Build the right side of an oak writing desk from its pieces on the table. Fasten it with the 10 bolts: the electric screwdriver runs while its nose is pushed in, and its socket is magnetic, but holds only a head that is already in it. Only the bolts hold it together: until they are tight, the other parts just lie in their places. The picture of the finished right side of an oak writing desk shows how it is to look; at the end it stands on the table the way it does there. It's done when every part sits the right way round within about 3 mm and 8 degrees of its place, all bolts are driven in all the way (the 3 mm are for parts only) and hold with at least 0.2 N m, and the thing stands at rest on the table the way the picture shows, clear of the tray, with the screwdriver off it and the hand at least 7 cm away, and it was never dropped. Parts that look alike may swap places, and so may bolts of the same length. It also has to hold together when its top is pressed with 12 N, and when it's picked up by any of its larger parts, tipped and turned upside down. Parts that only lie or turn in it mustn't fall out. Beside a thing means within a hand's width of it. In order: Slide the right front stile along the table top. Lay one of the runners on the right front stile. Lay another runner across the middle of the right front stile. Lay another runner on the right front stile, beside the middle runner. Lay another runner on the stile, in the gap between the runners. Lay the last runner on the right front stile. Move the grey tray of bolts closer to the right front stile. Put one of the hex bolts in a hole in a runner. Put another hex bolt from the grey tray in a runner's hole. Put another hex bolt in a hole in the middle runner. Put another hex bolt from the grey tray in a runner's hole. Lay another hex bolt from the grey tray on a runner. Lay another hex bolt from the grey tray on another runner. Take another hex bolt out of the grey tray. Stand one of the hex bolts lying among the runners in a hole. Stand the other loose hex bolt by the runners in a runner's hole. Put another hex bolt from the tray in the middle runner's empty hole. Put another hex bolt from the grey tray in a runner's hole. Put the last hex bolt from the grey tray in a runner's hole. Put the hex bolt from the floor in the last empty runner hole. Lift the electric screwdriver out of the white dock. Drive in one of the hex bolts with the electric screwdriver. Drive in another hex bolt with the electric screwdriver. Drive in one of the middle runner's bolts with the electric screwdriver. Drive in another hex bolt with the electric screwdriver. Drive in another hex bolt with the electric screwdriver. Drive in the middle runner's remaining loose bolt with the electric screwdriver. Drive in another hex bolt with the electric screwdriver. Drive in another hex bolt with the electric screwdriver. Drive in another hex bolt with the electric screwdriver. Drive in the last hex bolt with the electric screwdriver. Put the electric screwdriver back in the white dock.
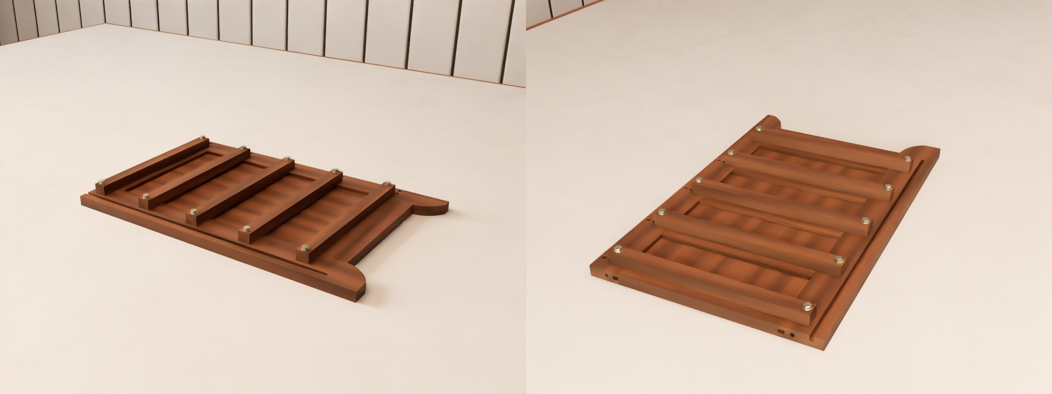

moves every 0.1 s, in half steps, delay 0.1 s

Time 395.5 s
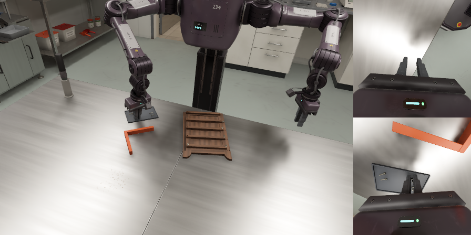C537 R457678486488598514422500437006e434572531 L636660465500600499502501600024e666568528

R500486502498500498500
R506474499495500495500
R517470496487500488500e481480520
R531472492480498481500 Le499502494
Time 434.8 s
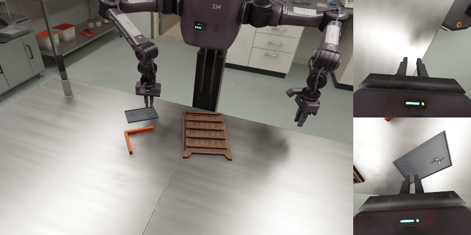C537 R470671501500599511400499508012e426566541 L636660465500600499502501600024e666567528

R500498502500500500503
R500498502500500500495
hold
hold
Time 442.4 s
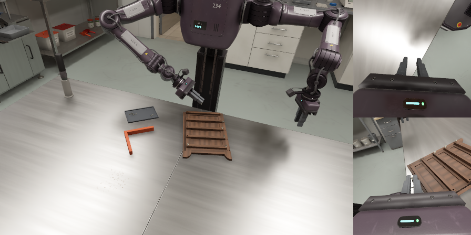C537 R538663506583546467460506408006e422590554 L636660465500600499502501600024e666567528

R521506509483496492500
R507506509492498497500
hold
R500502502
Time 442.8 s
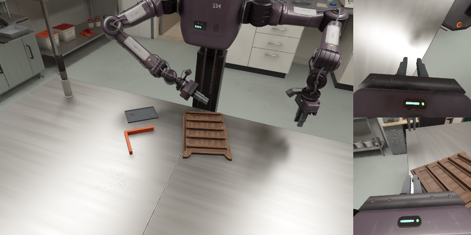C537 R541664508585540465462500407006e424594554 L636660465500600499502501600024e666567528

hold
hold
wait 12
R500498502
R506500499
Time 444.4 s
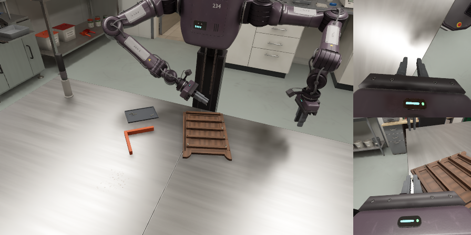C537 R541665507585540466462500407006e424594554 L636660465500600499502501600024e666567528

R517502494
R531504490
R540506485
R544506483
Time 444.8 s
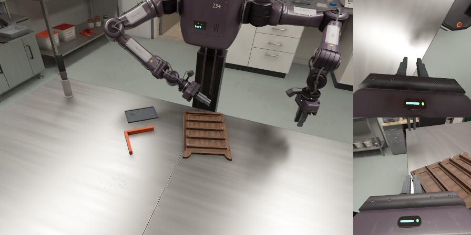C537 R545665506585540466463500407006e426596551 L636660465500600499502501600024e666567528

R542506485
R538506489
R529506492
R519508496
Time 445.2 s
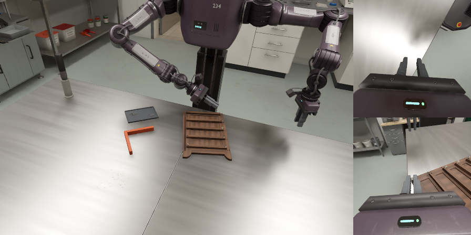C537 R556667502585540466463500407006e434602544 L636660465500600499502501600024e666567528

R508508499
R502506502
R498506504
R498506504
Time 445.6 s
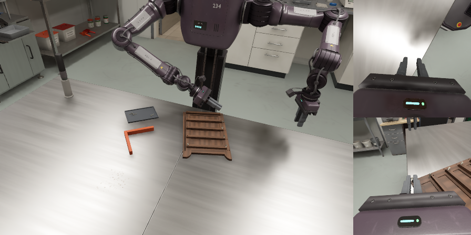C537 R558669501585540466462500407006e435603543 L636660465500600499502501600024e666567528

R498506504
hold
R498502502
hold
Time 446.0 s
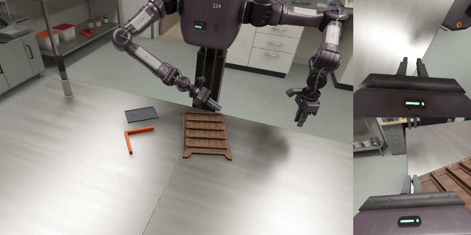C537 R557670501585540466462500407006e436604543 L636660465500600499502501600024e666567528

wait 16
R500500502500500500515
R500500504500500500510
hold
hold
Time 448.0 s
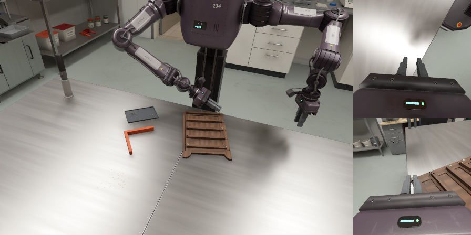C537 R557670501585540466463500407006e436604543 L636660465500600499502501600024e666567528

hold
hold
hold
hold
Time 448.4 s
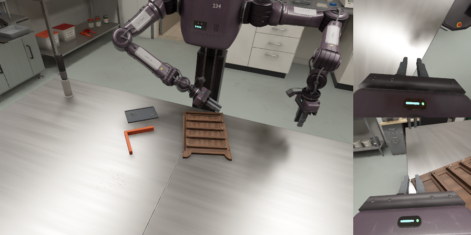C537 R557670502585540466462500407016e436604544 L636660465500600499502501600024e666567528

hold
hold
hold
hold
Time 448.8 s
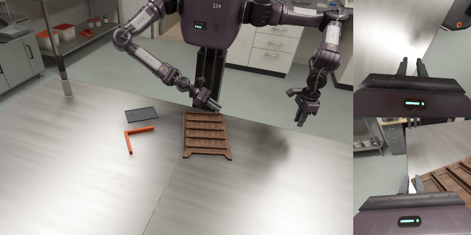C537 R557671502585540466462500407016e436604544 L636660465500600499502501600024e666567528

hold
hold
hold
hold
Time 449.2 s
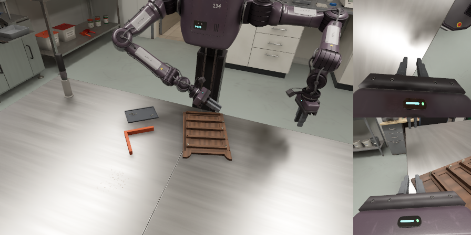C537 R557671502585540466462500407016e436604544 L636660465500600499502501600024e666567528

hold
hold
hold
hold
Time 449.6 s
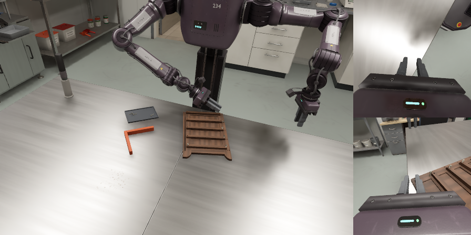C537 R557670502585540466462500407016e436604544 L636660465500600499502501600024e666567528

hold
hold
hold
hold
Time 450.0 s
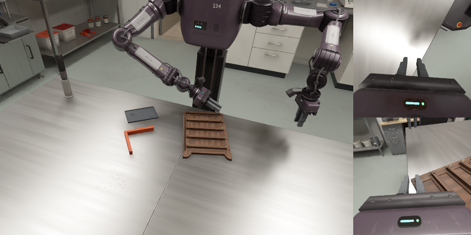C537 R557670502585540466462500407016e436604544 L636660465500600499502501600024e666567528

hold
hold
hold
hold
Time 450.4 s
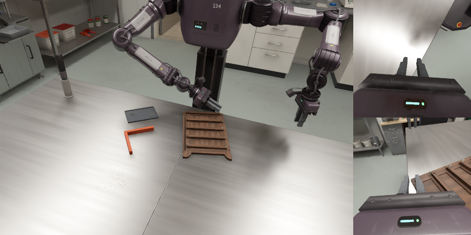C537 R557670502585540466462500407016e436604544 L636660465500600499502501600024e666567528

hold
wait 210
R498496502
R496490501
R491480505
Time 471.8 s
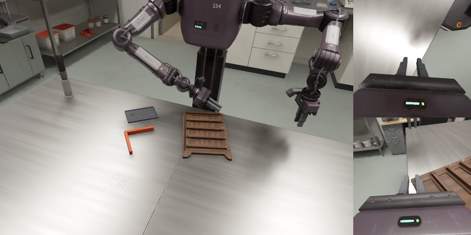C537 R557670502585540466463500407016e435604544 L636660465500600499502501600024e666567528

R487472506502500500540e486478498
R486468502505502507540
R488468499508502513540
R493474495515502522540
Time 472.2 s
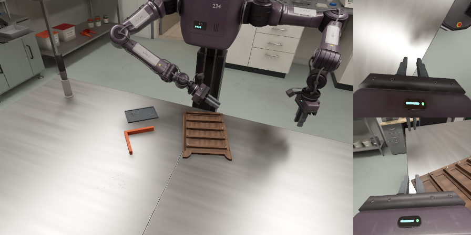C537 R555665502584543466462501408020e432599544 L636660465500600499502501600024e666568528

R497486490524504533540
R500496484529508544540
R500504480532510550540
R499506478532512554532
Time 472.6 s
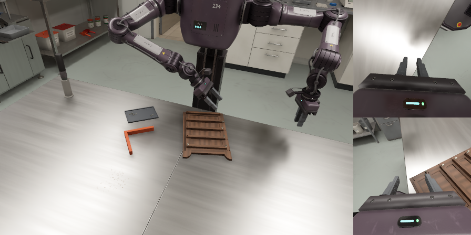C537 R554662499570566472458506410078e436589534 L636660465500600499502501600024e666568528

R497504479531512556500
R497502479529514556500
R497500479527516556500e643450437
R496498483524514549500
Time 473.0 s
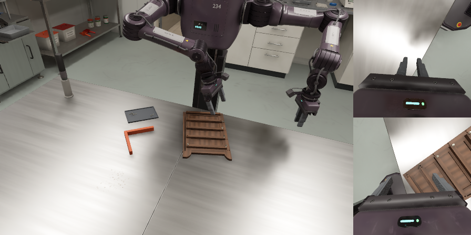C537 R553663493534593485446506416110e459578515 L636660465500600499502501600024e666568528

R497496490521510541500
R497498496514508530500
R498498498508506519500e561480495
R498498500503502508500
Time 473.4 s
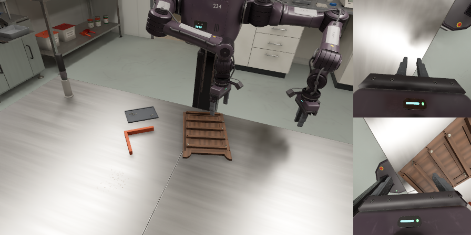C537 R553662490503600498438501422110e482571509 L636660465500600499502501600024e666567528

hold
hold
R500498502500500500500
hold
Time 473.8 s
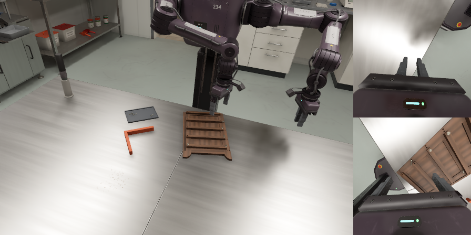C537 R552662490499600500437499423110e486569509 L636660465500600499502501600024e666568528

hold
hold
R498500504
hold
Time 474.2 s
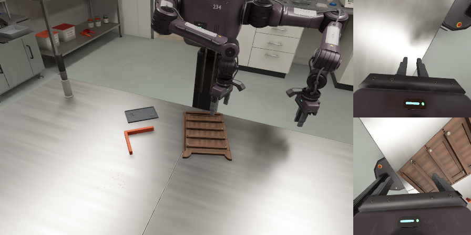C537 R553662490499600500437499423110e486569509 L636660465500600499502501600024e666568528

hold
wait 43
L495500507500500502500
L490502517501502504500
L482502530501504508500
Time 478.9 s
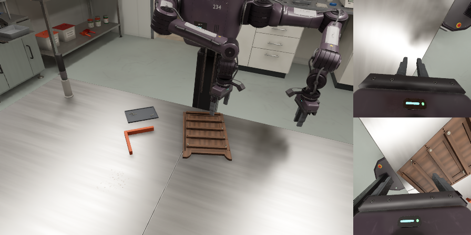C537 R553662490499600500437499423110e486569509 L635660465499600499502501600024e666568528

L475504541502506514500
L467508558503506521500
L459510571503508525500
L454510577505510527500
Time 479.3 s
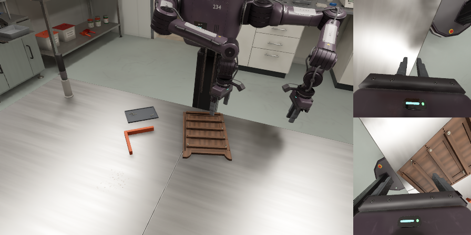C537 R553662490499600500437499423110e486569509 L628662478484599502508499600024e668567539

L452512577504510529500
L452514577502510529500
L452512575503508527500
L457508567503508525500e500498536
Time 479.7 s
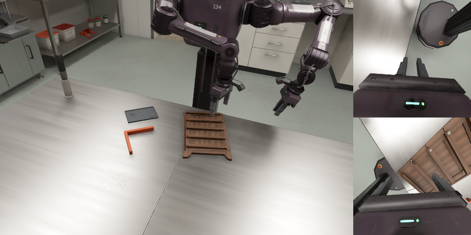C537 R553662490499600500437499423110e486569509 L619665492467594506515499599024e669565547

L467506554502506520500
L477506537500504514500
L487504527501502508500
L492500513501502504500
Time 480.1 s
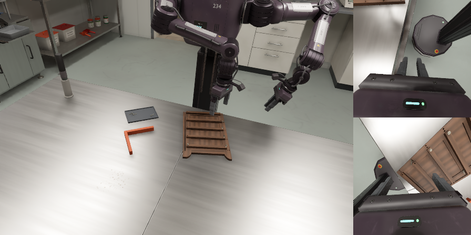C537 R553662490499600500437499423110e486569509 L612667503455589509519500598024e668564554

hold
hold
hold
hold
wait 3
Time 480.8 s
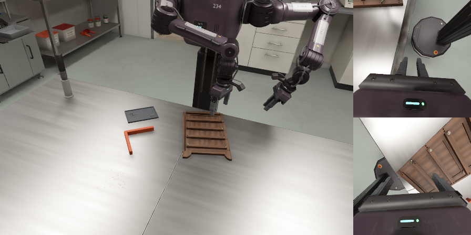C537 R553662490499600500437499423110e486569509 L612667503454588509519500598024e668564554

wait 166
L498500502500500500490
R492498501 L496500501502494498500
R484498502e492488499 L490500499506484497500
R466496502e480474502 L479498493513470492500
R449494502 L467498490518454486500e503514478
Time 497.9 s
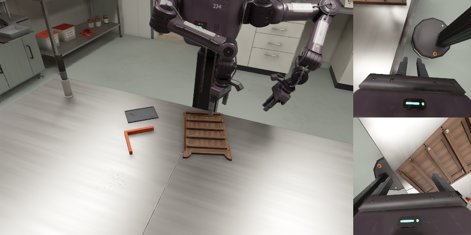C537 R550662490499600500437499423110e485568509 L611667503455589509510495599017e668565554

R432494500 L455500488524438483500
R418492498e432484512 L447502487529426481500
R412488495 L445500485531418480500e498516433
R410492497 L446502483529414479500
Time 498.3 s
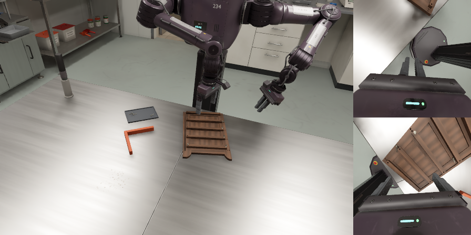C537 R534661489499600500437499423110e472564510 L600668499463593507461478589014e669569547

R410492497 L444502481527414481500
R407494499 L444502481525412481500
R408492497 L442498483523410481500
R408494497 L443500487518412482500
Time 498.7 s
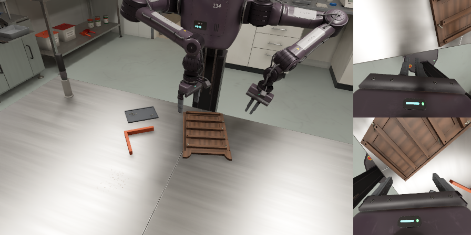C537 R514659488499600500437500423110e456560516 L588668495474596505412474540014e666569527

R408496497 L445502487516410482500
R405494498 L443500485514408482500
R407492499 L444500483512408483500e428498400
R411494499 L443500485510410485500
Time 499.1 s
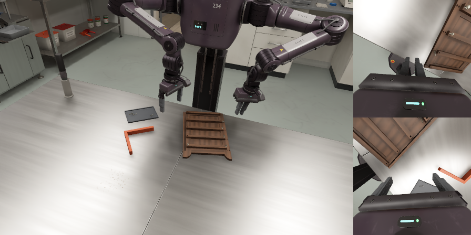C537 R491658487500600500437500423110e439557527 L574669490486599503407488464014e651570499

R424496499 L443498485508410485500
R437496500 L443498485506410485500e410506426
R456494501 L449498486502420486500
R472496501 L459498489499432488500
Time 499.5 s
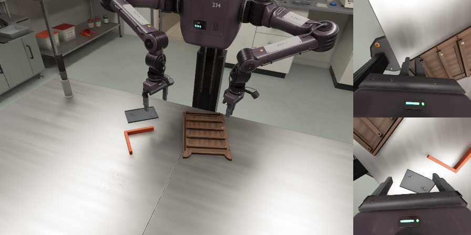C537 R478657486500600500437500423110e433556533 L563669487495600502442499418014e637571486

R486498500 L472498495501450492500
L482498496500470496500
L492498497500486498500
R502498502
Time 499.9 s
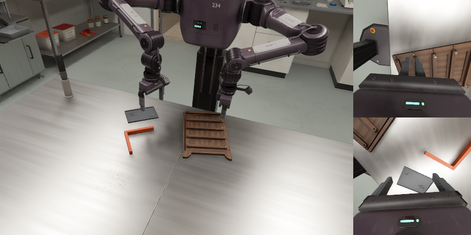C537 R475657486500600500437500423110e431555535 L558669485500600501471501404014e626572480

hold
hold
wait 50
L502502502
L504506499498498500500
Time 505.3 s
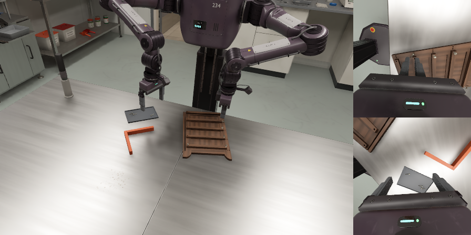C537 R475657486499600500437500423110e431555535 L558669485500600501472501404014e625572479

L509510495
L513516494
L515520494
L510518497e502502500
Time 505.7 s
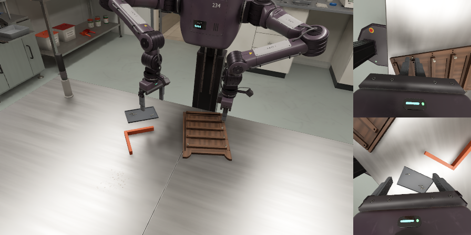C537 R475657486499600500437500423110e431555535 L560672484500600501473501404014e627573480

L504514500
L500510502
L498508502
L500506502
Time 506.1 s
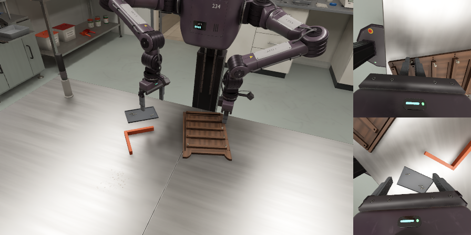C537 R475657486500600500437500423110e431556536 L561675483500600501473501404014e627574480

L500504502
hold
hold
L500498502498500500493
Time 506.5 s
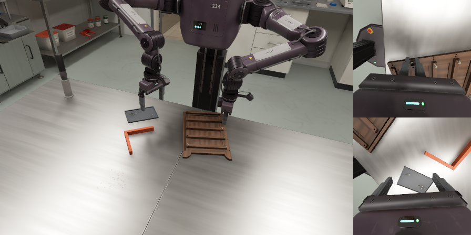C537 R475657486499600500437500423110e431556536 L560676483500600501473501404014e627575480

hold
hold
hold
hold
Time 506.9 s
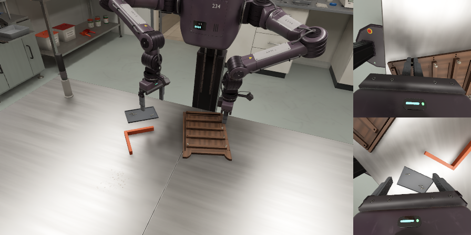C537 R475657486499600500437500423110e431556535 L560676483501600500473500404007e626575480

L501498504
L501498506
L502498512
L502498516
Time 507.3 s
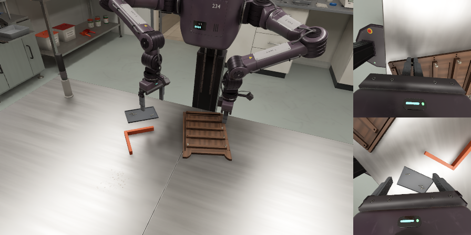C537 R475657486499600500437500423110e431556535 L561676484500600500473500404007e627575480

L500500518
L500500516
L500500516
L500498518
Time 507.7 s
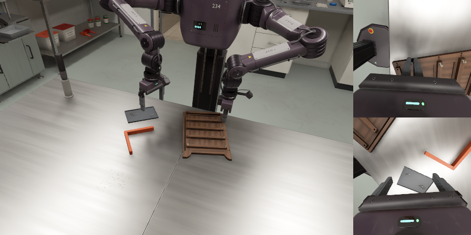C537 R475657486499600500437500423110e431556535 L561676487500600500473500404007e627575480

L498498516
L499498510500500500508
hold
hold
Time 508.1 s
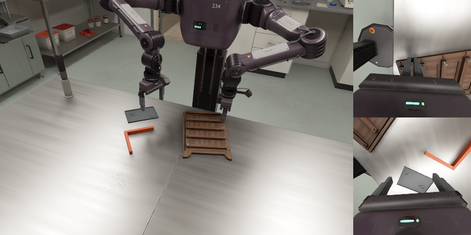C537 R475657486499600500437500423110e431556535 L560676490501600500473500404007e626576480

hold
hold
hold
hold
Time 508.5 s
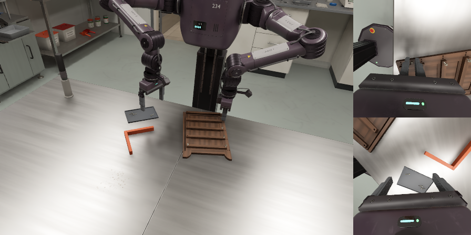C537 R475657486499600500437500423110e431556535 L561676490501600500473500404015e626576480

L500496502
L500490502
L498484502500500502500
L496478503501500504500
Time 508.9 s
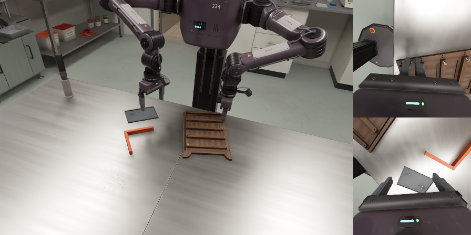C537 R475657486499600500437500423110e431556535 L560675490500600500473500404015e627575480

L489474507503500508500
L483474508502500512500
L483478506502500512500
L487486504503500508500
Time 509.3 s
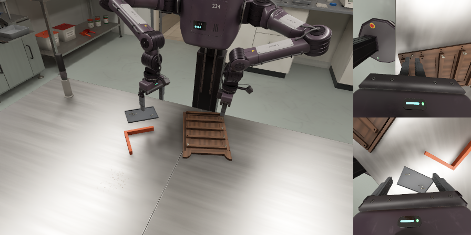C537 R475657486499600500437500423110e431556535 L558669491493600502473500404015e630574482

L493494505
hold
hold
L500498502500500502500
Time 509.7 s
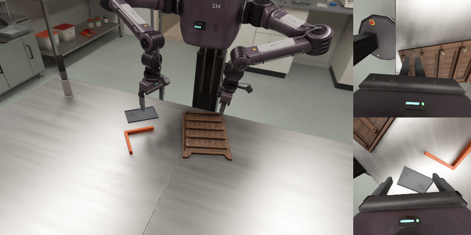C537 R475657486499600500437500423110e431556535 L556668491491600503473500404015e632573483

hold
hold
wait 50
L502500502500502500500
L502502502500506500500
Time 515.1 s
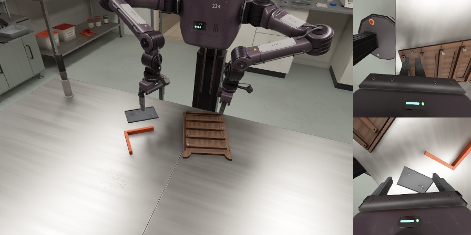C537 R475657486499600500437500423110e431556535 L556668491490599503473500404015e632573483

L504506500500512500500
L506510499500522500500e494496497
L510514499500528498500
L510516499500532500500
